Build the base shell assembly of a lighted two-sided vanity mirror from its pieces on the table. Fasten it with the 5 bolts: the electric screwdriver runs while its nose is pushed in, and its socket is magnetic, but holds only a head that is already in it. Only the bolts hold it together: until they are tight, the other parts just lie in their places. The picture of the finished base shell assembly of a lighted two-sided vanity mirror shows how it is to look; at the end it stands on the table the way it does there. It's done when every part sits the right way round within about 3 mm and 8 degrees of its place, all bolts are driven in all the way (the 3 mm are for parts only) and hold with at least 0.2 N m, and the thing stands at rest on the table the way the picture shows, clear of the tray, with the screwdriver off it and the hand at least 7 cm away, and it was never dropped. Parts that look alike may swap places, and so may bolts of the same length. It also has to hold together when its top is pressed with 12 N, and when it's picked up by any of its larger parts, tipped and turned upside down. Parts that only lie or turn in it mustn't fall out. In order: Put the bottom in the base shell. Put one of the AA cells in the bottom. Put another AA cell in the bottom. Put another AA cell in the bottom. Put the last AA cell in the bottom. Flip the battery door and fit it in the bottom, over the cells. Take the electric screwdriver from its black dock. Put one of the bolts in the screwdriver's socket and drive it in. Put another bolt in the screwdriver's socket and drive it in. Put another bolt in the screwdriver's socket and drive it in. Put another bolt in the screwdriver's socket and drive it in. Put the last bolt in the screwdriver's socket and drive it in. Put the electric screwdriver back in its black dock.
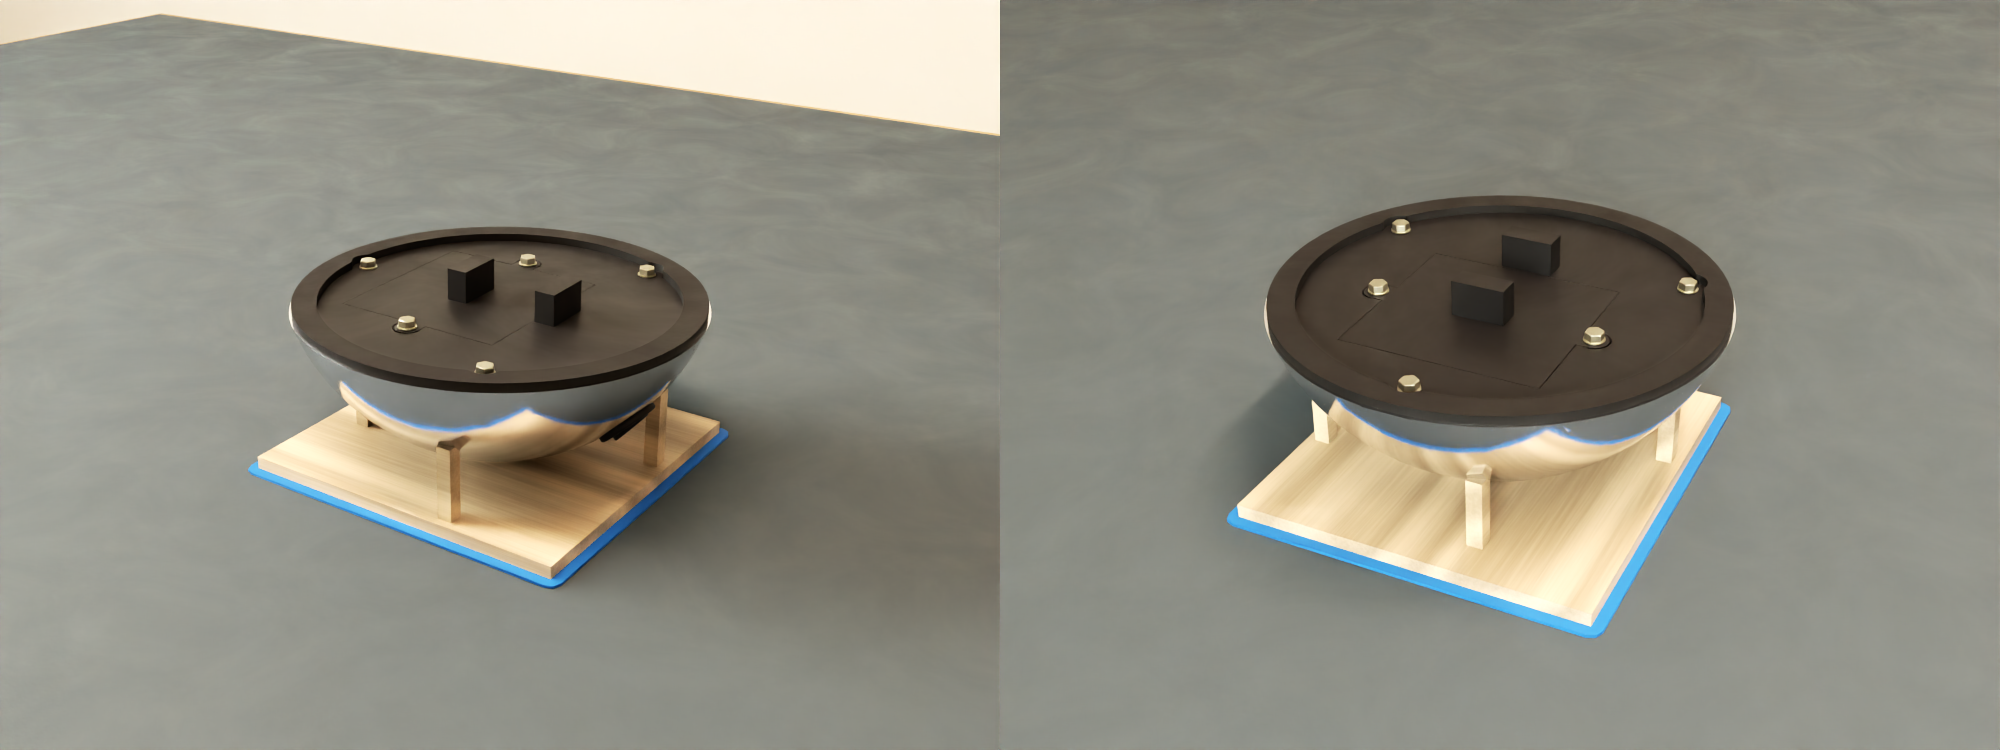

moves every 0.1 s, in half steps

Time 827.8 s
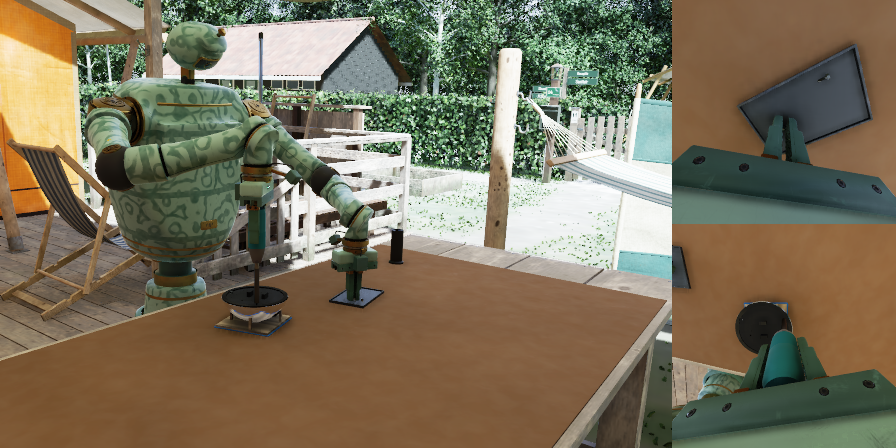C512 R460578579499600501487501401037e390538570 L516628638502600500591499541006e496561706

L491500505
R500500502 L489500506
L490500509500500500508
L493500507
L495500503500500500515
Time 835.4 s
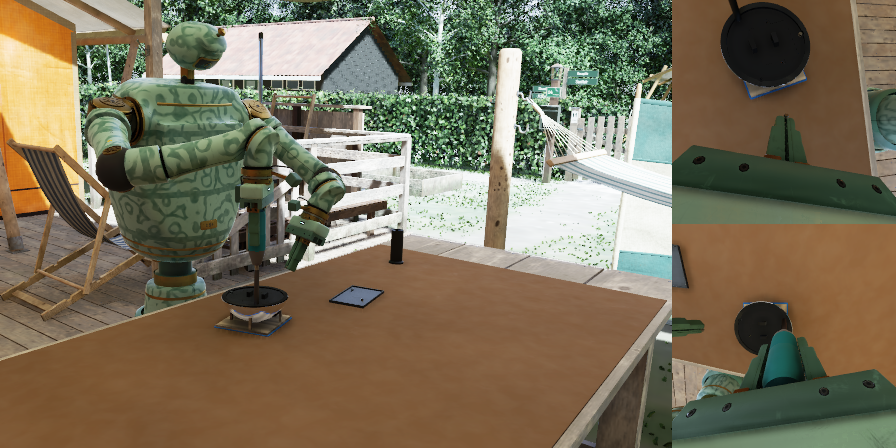C512 R460579579499600500487500401037e391539570 L475605622461588473441498581001e497563711

hold
L498500500
hold
hold
hold
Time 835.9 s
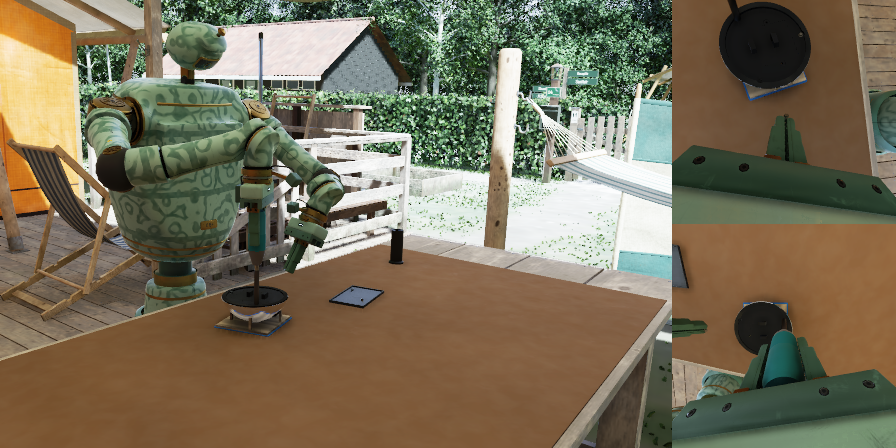C512 R460579579499600500487500401037e391539570 L474606622461588472440499580001e496563710

hold
hold
hold
hold
hold
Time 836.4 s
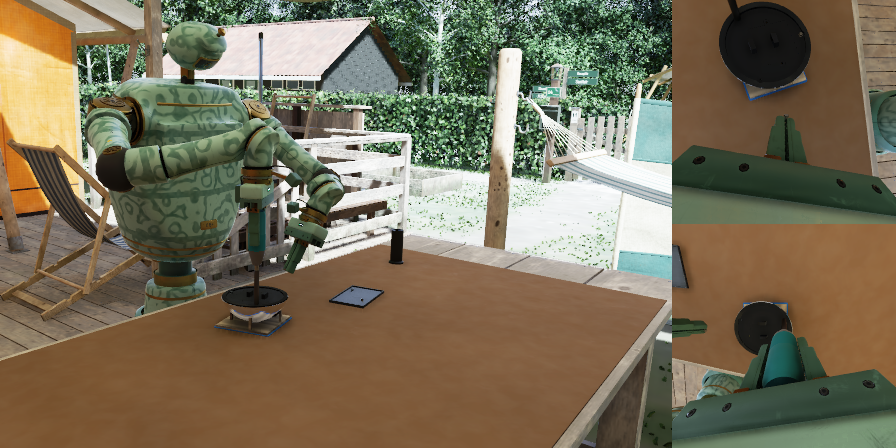C512 R460579579499600500487500401037e391539570 L474606622461588472440499580001e496563710

hold
hold
hold
hold
R500504502
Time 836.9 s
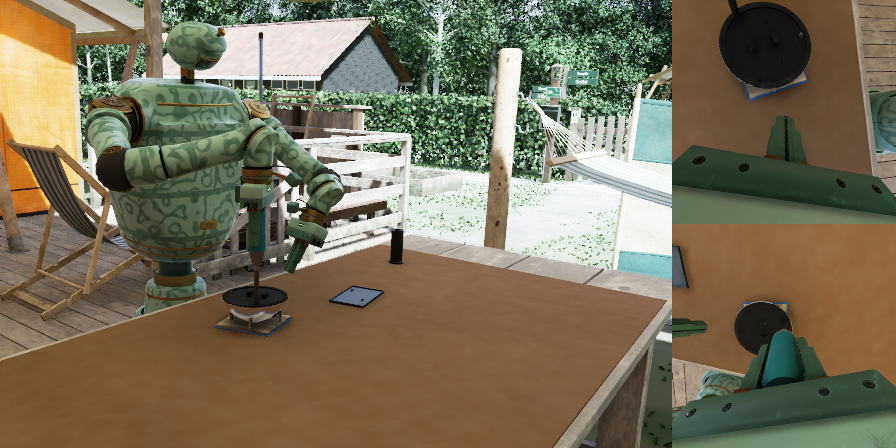C512 R460579579499600500487500401037e391539570 L474606622461588472440499580001e496563710

R500508502
R500510502
hold
hold
hold
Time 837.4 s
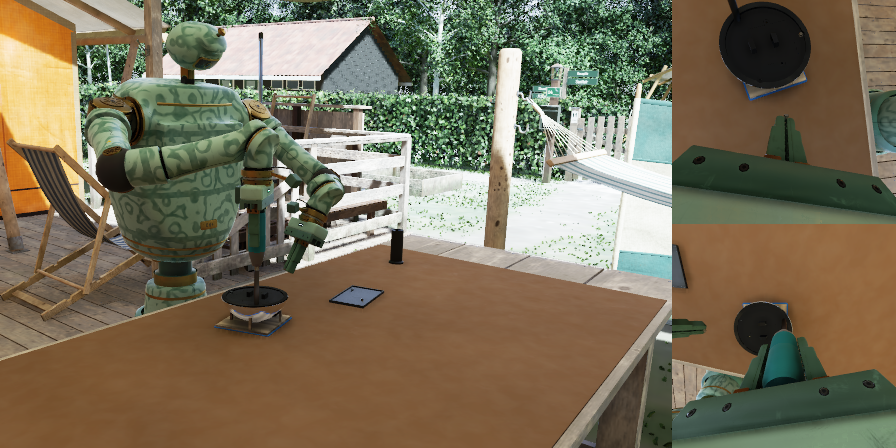C512 R460580579499600500487500401037e391539570 L474606622461588472440499580001e496563710

R500506500
hold
hold
R500506502
hold
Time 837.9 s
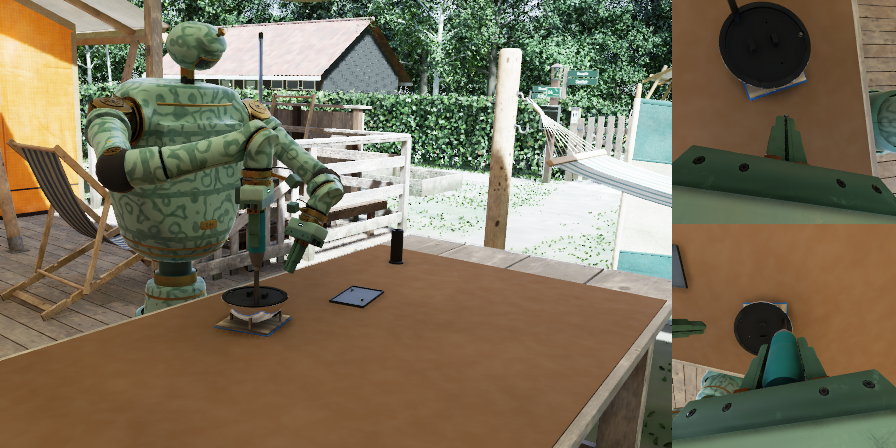C512 R460580579499600500487500401037e390539570 L474606622461588472440499580001e496563710

hold
R500504500
hold
hold
R500506500
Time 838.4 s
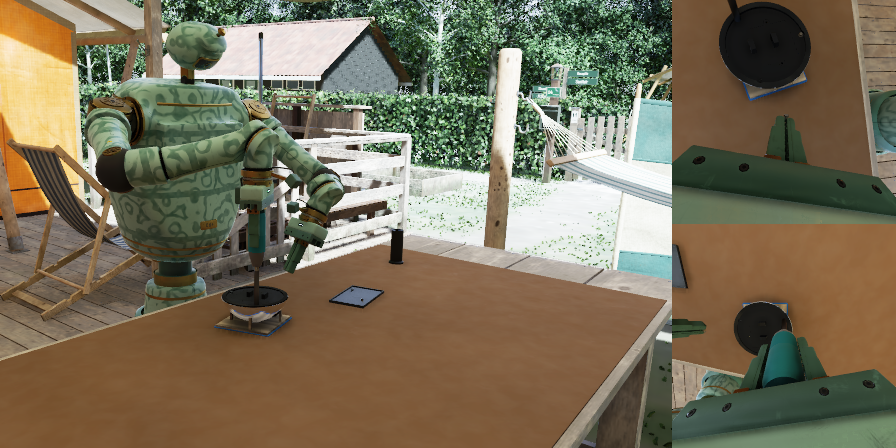C512 R460580579499600500487500401037e390539570 L474606622461588472440499580001e496563710

hold
hold
hold
hold
hold
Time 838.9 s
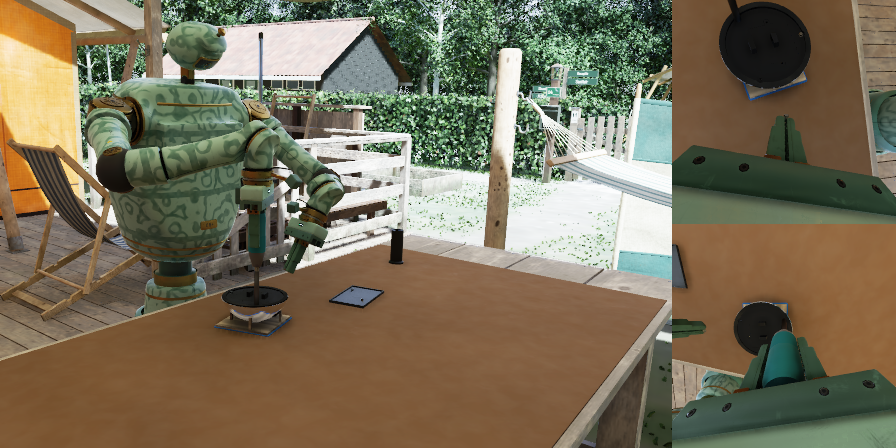C512 R460580579499600500487500401037e391539570 L474606622461588472440499580001e496563710

hold
R500506500
hold
hold
hold
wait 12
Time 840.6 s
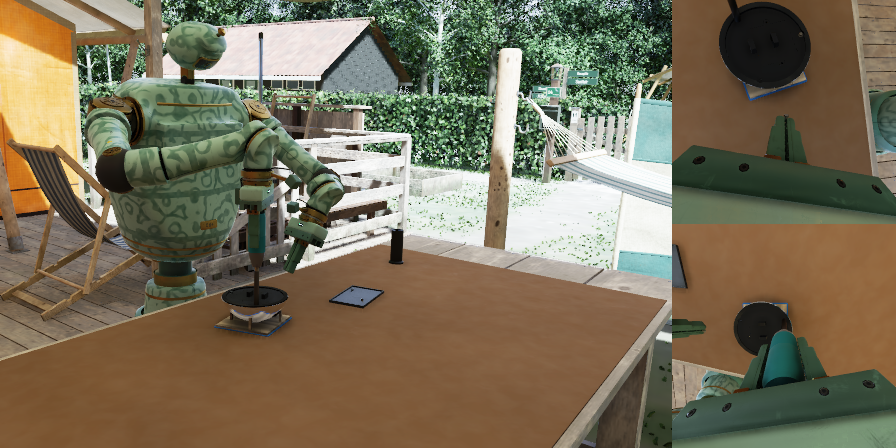C512 R460580579499600500487500401037e390540570 L474606622461588472440499580001e496563710

hold
R500502502
R500496502
R500484500
R500472502
R497460506503500494500
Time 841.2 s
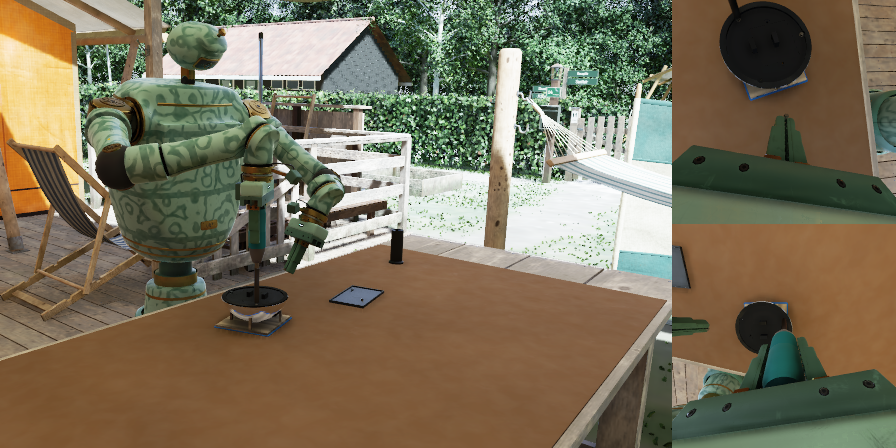C512 R460576579499600501487501401037e391538570 L474606621461588472440498580001e496563710

R490456511508500487500
R481466519516500478500
R473480526523500471500e433536491
R468492533530500464500
R467500537533500461500
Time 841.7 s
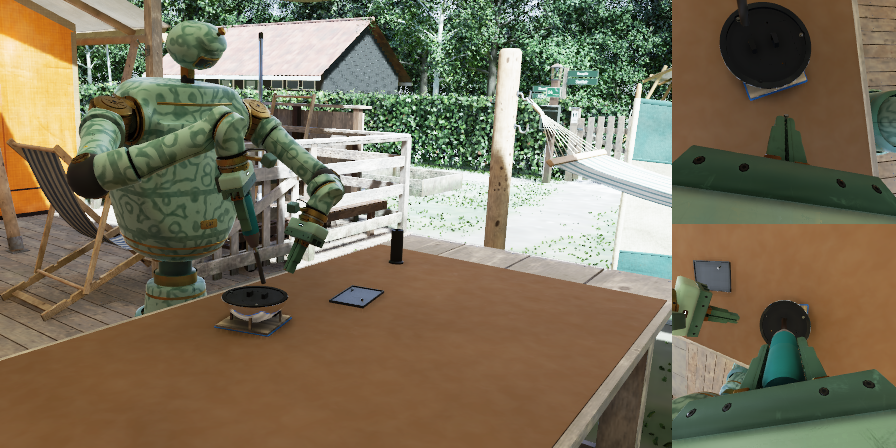C512 R455571586524595519490522403037e377542567 L474606622461588472440499580001e496563710

R467508539533500459500
R469514539533500459500
R471518540534500457500
R475522542534500457500e407572547
R481524541528500464500
